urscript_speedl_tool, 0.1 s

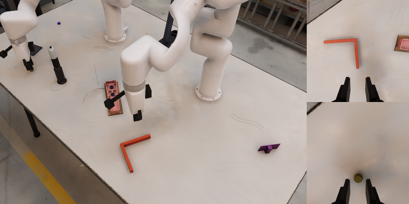R -626 953 1077, 0 100 0, -26 0 97, 29. L -58 812 650, 0 100 0, -31 0 95, 28. Camera 1001, 1 76 65, 100 -1 0

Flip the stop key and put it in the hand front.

speedl(in_tool([-0.003, 0.004, 0.014, 0.01, 0.00, -0.09]), a=5) # right
rq_move(173) # right
speedl(in_tool([0.000, 0.000, 0.000, 0.00, 0.00, 0.00]), a=5) # left
rq_move(176) # left
